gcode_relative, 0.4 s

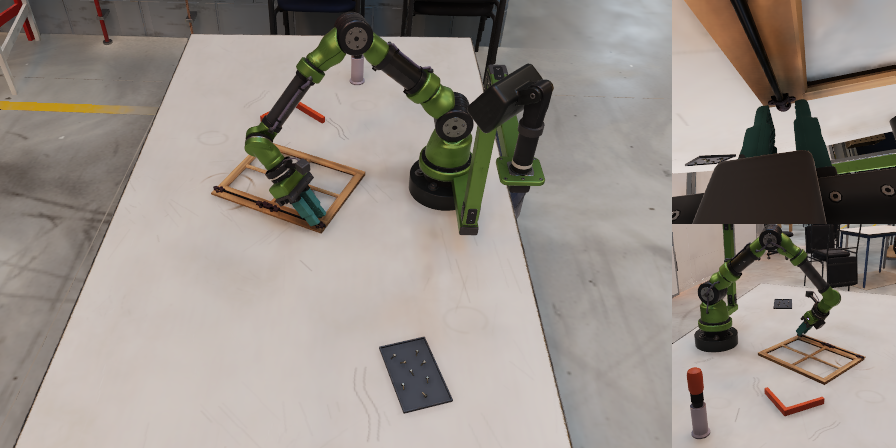R 311 152 36, -58 26 -77, -43 -90 2, 21. Camera 219 1229 1043, 3 -72 -69, -100 -4 -1

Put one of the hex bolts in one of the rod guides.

G91 G1 X7.9 Y-3.0 Z19.9 A0.0 B0.0 C0.0 S29.8
